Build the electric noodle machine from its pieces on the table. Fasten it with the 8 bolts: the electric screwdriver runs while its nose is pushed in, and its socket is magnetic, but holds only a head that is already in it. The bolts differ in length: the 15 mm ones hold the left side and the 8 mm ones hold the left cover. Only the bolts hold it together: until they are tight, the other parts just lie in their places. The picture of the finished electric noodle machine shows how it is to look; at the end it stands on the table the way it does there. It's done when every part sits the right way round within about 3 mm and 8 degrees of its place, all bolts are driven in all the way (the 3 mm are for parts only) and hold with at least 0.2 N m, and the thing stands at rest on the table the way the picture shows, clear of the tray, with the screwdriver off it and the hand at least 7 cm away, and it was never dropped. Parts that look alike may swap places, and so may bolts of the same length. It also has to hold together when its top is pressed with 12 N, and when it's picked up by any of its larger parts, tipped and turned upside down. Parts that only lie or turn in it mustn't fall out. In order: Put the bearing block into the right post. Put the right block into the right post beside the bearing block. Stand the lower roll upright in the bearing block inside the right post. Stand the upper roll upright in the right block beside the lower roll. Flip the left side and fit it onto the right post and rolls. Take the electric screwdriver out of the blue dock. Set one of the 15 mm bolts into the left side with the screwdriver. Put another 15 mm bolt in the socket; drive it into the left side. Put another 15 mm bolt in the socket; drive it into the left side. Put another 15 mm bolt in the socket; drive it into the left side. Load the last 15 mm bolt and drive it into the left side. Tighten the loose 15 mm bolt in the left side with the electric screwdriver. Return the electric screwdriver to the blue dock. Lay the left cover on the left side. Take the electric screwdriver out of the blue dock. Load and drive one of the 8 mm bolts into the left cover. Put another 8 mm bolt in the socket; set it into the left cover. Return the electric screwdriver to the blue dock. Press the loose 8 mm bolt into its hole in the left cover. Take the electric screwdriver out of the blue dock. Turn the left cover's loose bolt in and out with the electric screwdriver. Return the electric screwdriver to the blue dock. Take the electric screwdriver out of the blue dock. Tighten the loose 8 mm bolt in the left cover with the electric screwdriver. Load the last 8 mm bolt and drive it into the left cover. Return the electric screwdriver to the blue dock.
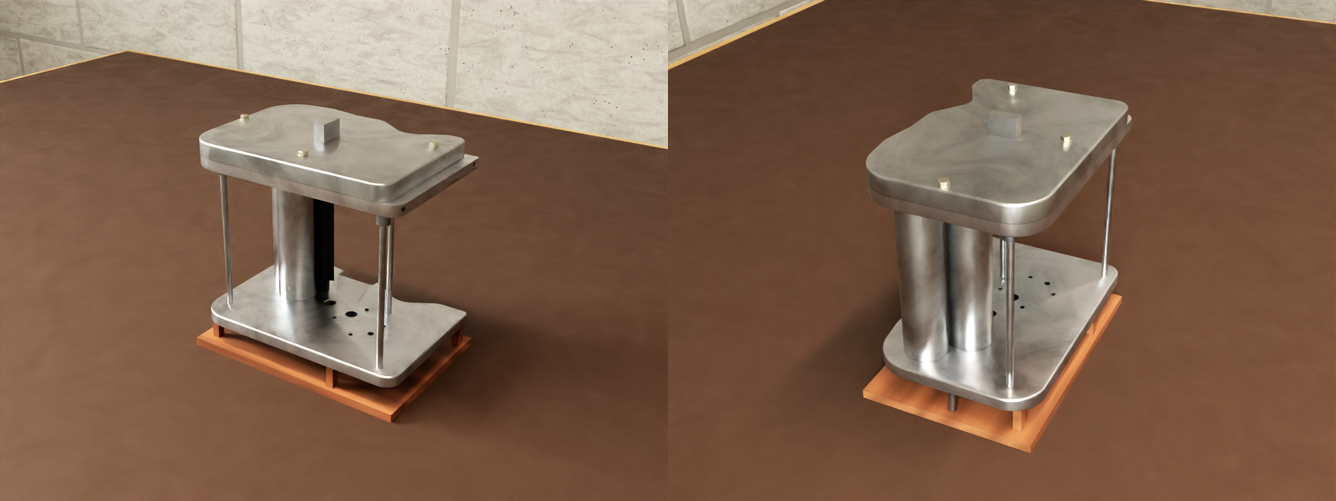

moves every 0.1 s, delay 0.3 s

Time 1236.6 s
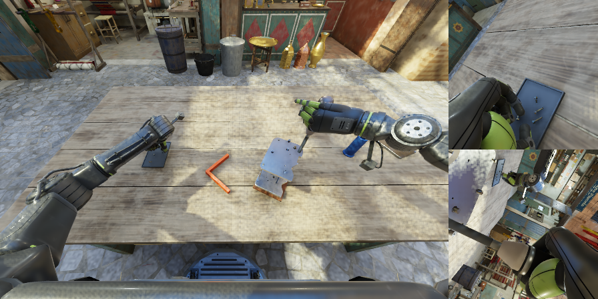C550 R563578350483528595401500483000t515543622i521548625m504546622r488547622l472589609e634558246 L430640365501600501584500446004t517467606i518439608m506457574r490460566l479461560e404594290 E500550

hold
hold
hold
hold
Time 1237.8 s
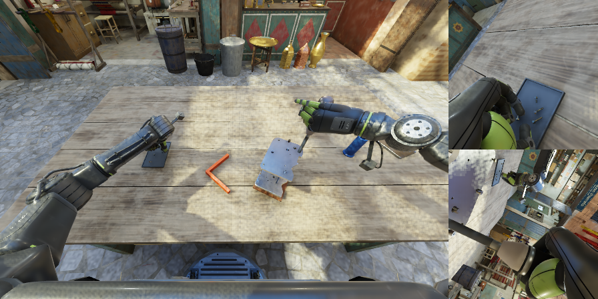C550 R563578350483528595401499483000t515543622i521549625m504545622r488547622l472589609e634558246 L430640365501600501584500446004t517467606i518439608m506457574r490460566l479461560e404594290 E500550

R499497499
R499492499
R498486500
R494476502500501500500
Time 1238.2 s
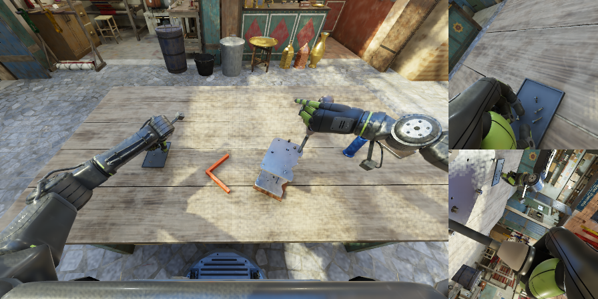C550 R563578350483528595401499483000t515543622i521549625m504545622r488547622l472589609e634558246 L430640365501600501584500446004t517467606i518439608m506457574r490460566l479461560e404594290 E500550

R488473502499502499500
R479475504498504499500
R472480507496505499500
R467481509495506499500e491497536
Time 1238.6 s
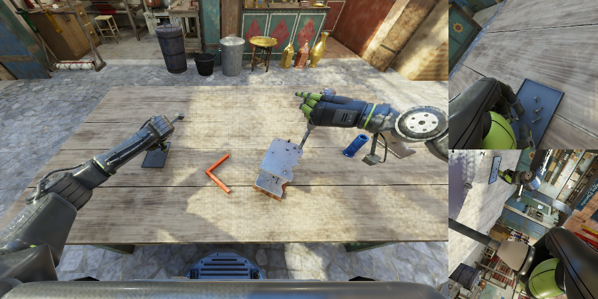C550 R561572350484528595401500484000t515543622i521549625m504545622r488547622l472589609e634558247 L430640364501600501584500446004t517467606i518439608m506457574r490460566l479461560e403594290 E500550

R463479511495508499500 Le501499500
R459477513495509500500e479495553
R456481514494510499500
R456485514494510499500t507525489
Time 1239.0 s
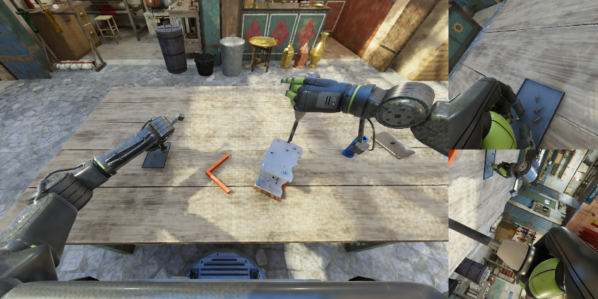C550 R549565354492533594400501491000t515543622i521549625m504545622r488547622l472589609e631558259 L430641365501600501584500446004t517467606i518439608m506457574r490460566l479461560e404594290 E500550

R457496513494509499500
R461508512495508499500i497475487
R466521510495507499500
R470531509495506500500i497476487
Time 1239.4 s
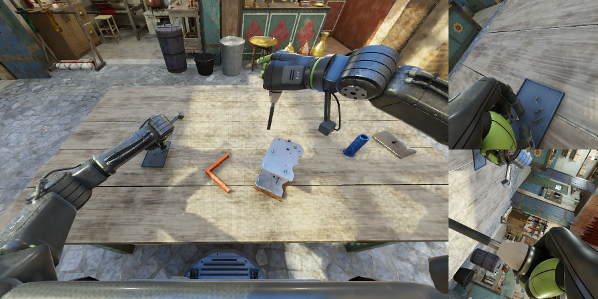C550 R532557361505541591400502504000t515543622i521549625m504545622r488547622l472589609e620555282 L430639364501600501584500446004t517467606i518439608m506457574r490460566l479461560e403594290 E500550

R472537508496506500500
R473540507496505499500
R471542505496505499500i497476487
R470543505496506499500
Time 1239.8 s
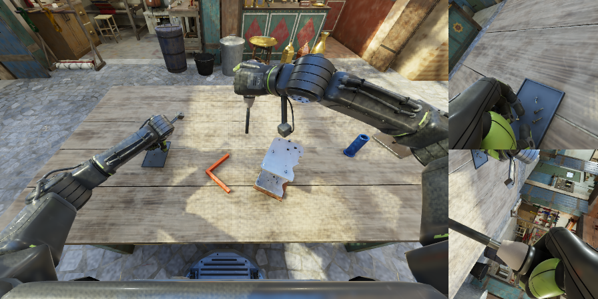C550 R515566366516547587401503516000t515543622i521549625m504545622r488547622l472589609e601556299 L429636365501600501584500445004t517467606i518439608m506457574r490460566l479461560e402590291 E500550

R471542506496506499500
R473540507496505500500
R474538507497505500500
R477537506497505499500
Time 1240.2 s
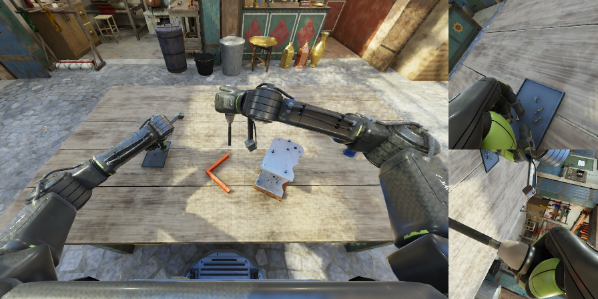C550 R505586369523551583403506523000t515543622i521549625m504545622r488547622l473589609e592567305 L430639364501600501584500446004t517467606i518439608m506457574r490460566l479461560e404594290 E500550

R481534506497504499500
R486530506497502500500
R492522504498501501500t507524489
R497515501i497475487
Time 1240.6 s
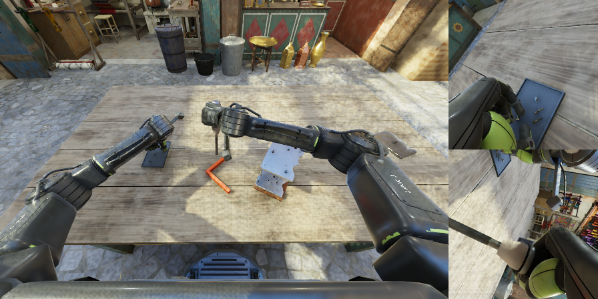C550 R494600372530555578405508531000t515543622i521549625m504545622r488547622l473589609e577573308 L429636365501600501584500445004t517467606i518439608m506457574r490460566l479461560e402590291 E500550

R500508498500500500500
R501506497e499501499
R500509495i497475487
R500513493
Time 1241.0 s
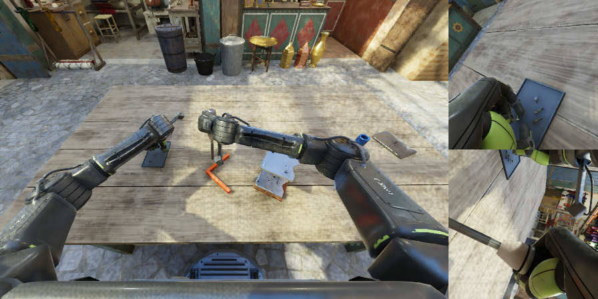C550 R491610374531556577406509532000t515543622i521550626m504545622r488547622l473589609e571579308 L429636365501600501584500445004t517467606i518439608m506457574r490460566l479461560e402590290 E500550

R501511493
R502506495499500500500
R503502496498499499500
R503499497496499497500
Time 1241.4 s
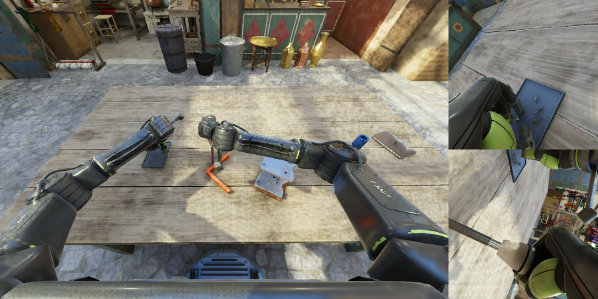C550 R490615372531556577406509532000t515543622i521550625m504545622r488547622l473589609e571581307 L429637365501600501584500445004t517467606i518439608m506457574r490460566l479461560e402590290 E500550

R503497497495498496500
R503497496494498496500
R504498496494498495500t506523489
R504498496494498494500
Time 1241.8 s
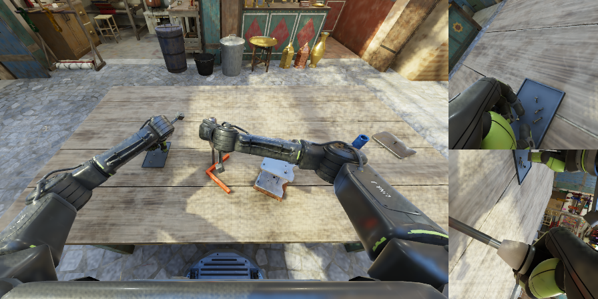C550 R491616372532557575406512531000t516543622i521550626m504545622r488547622l473589609e571581307 L429637365501600501584500445004t517467606i518439608m506457574r490460566l479461560e402590290 E500550

R504499495493498494500
R504499495493497494500t505523490
R505499495493497494500t504522490i497474486
R505499495493497494500
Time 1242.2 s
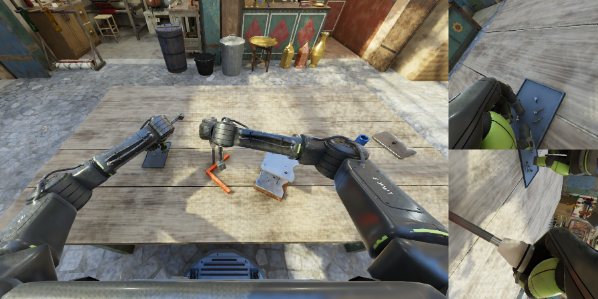C550 R492616370534560572406520528000t517543622i521551626m504545621r488547622l473589609e571578308 L429637365501600501584500445004t517467606i518439608m506457574r490460566l479461560e403590290 E500550

R505500495494497495500
R504500495495498495500t503522490
R503500495495498496500
R503500496497498497500
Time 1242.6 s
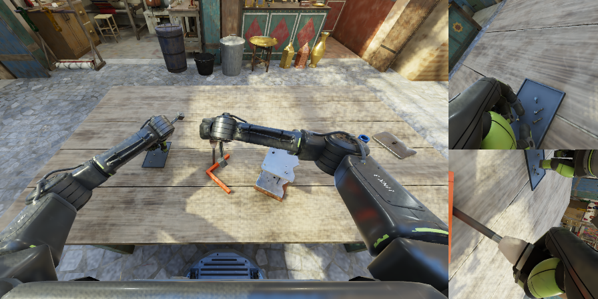C550 R493616370536563569407527525000t517543622i521551626m504545621r488547622l473589609e570575309 L429637365501600501584500445004t517467606i518439608m506457574r490460566l479461560e403590290 E500550

R502500497499499500500
R501501498501500502500
R500501499503500503500
R499500500504500503500
